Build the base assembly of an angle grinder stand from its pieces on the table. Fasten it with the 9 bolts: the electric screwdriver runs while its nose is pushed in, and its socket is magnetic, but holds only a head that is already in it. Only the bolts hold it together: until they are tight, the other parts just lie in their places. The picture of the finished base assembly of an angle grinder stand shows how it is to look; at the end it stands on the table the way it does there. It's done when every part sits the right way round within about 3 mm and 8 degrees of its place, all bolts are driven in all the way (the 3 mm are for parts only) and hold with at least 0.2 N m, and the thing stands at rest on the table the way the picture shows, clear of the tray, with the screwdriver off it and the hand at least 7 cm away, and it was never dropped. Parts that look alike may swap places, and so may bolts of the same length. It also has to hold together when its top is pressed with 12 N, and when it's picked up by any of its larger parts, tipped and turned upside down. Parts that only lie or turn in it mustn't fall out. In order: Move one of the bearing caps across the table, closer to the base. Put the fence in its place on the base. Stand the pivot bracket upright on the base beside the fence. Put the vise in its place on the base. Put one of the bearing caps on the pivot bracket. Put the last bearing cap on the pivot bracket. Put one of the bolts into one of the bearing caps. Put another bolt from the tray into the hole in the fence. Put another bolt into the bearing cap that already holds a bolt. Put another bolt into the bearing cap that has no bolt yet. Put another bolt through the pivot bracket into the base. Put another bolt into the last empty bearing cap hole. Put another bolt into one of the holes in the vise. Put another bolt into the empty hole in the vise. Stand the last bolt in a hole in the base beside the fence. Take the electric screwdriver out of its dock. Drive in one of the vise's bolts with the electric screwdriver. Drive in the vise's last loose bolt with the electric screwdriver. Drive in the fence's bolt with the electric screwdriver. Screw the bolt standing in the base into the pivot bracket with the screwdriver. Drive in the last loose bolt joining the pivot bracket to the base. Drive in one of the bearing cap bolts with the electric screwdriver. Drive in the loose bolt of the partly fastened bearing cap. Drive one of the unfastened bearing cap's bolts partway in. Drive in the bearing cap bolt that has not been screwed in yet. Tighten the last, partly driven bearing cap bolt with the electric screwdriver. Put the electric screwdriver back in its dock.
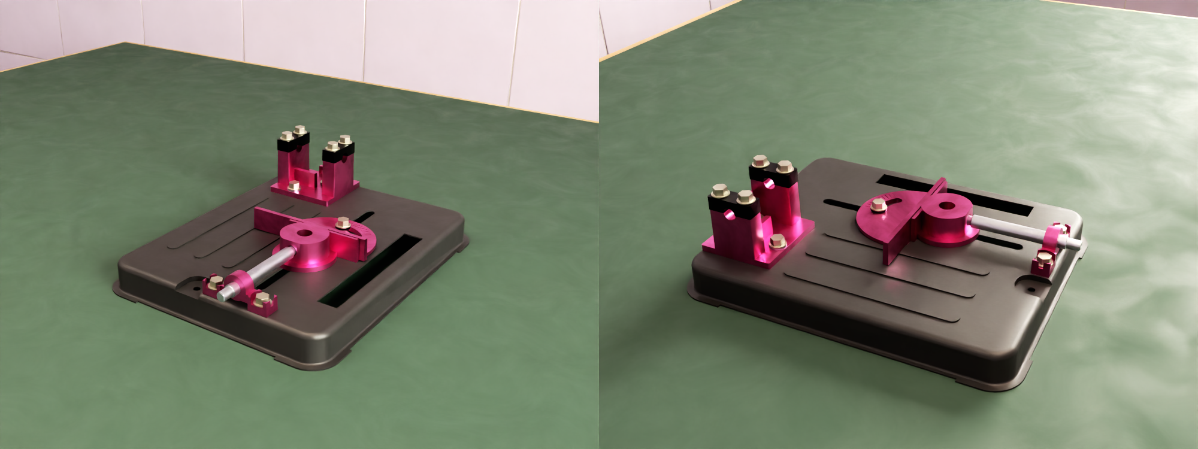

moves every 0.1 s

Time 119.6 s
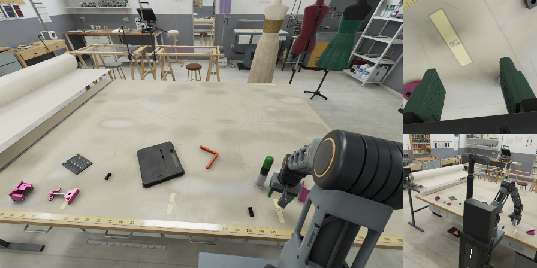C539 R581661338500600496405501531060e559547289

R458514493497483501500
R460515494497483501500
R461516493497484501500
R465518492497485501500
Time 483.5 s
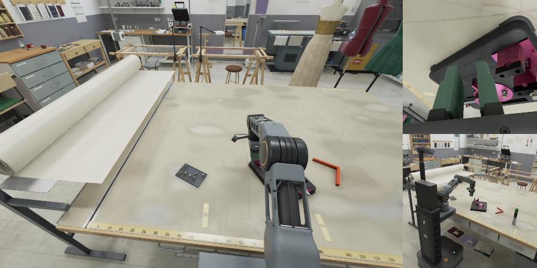C539 R570655388511595472518525595018e553578323

R458496495495486513500
R458497495495486513500
R459497495495487513500
R460498495496487513500
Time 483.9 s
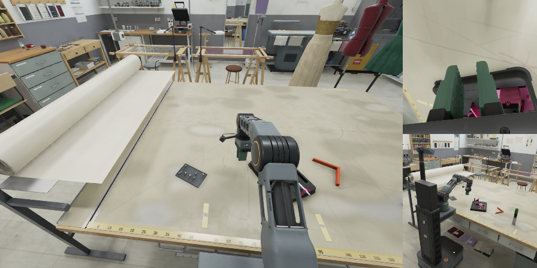C539 R552654386500594467494533594018e547577323

R460499495497487513500
R460500494496487514500
R459501494496486514500
R461501495497486514500
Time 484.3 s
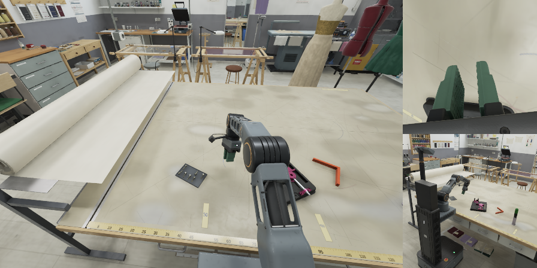C539 R535653383489591460470535589018e542579324

R461501495498487513500
R461502494497487514500
R462504494497487514500
R463504495498487514500
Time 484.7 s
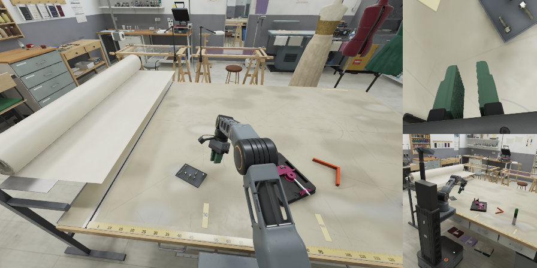C539 R517654381479586453444529578018e537582326

R461505494499487514500
R460505495499487514500
R461506495499487514500
R463508495499487514500
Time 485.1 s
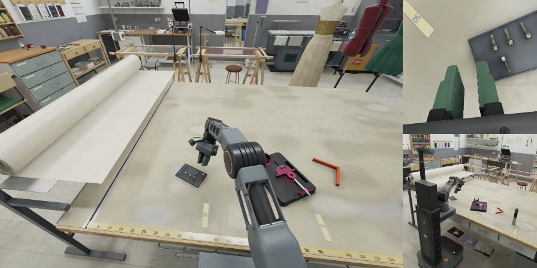C539 R500656379472580447426517565018e530588327

R464510495499488514500
R466517495499489514500
R471526496499491512500
R480532497498493508500
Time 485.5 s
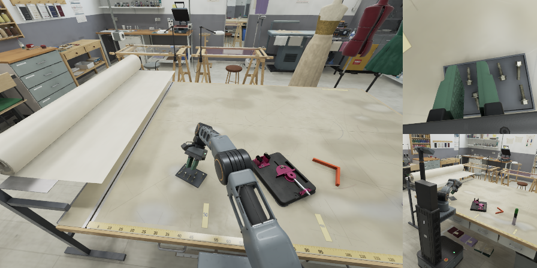C539 R486663377467574441414502551018e524599329

R491532499
R499523500499500501500
R501511500
hold
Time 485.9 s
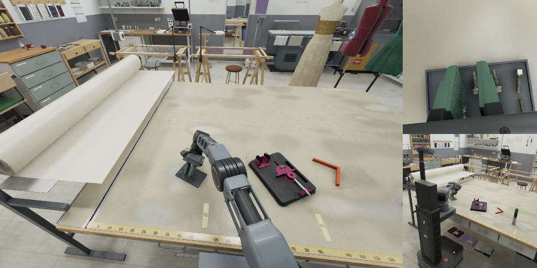C539 R484673377466571439413500549018e523609331

hold
hold
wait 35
R500501500
R500507502500501500500
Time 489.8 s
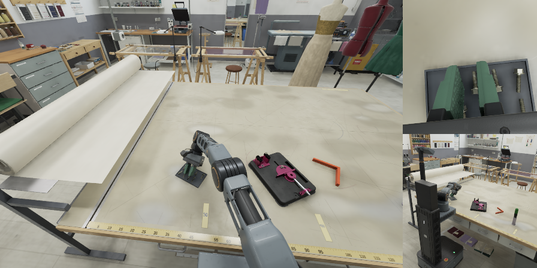C539 R484674377466571439413500549018e523609331

R501515503500503500500
R501517502
R500513500
R499507500
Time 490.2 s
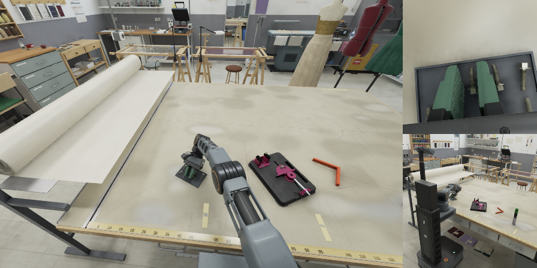C539 R484680377464571440414500551018e524614331

hold
hold
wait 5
R501500500500500500489
hold
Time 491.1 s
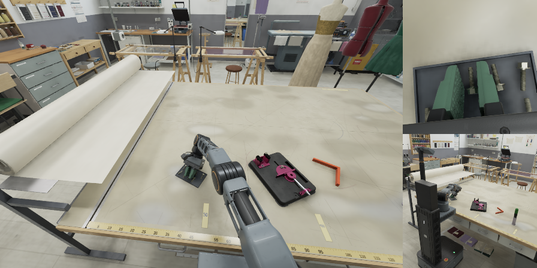C539 R484680377464571440414500551018e524615331

R500500500
hold
hold
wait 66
R500499500
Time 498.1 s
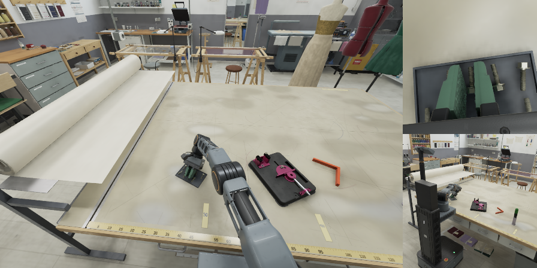C539 R484680377464571440414500551013e524615331

R500493500
R503487501501499500500
R513484503505496501500
R525485504509493502500
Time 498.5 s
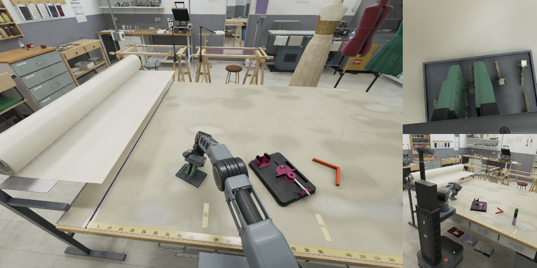C539 R488675378466574442412497548013e524609331

R534487505512490503500
R538489506514488503500
R539492507515488503500
R539493507515488502500
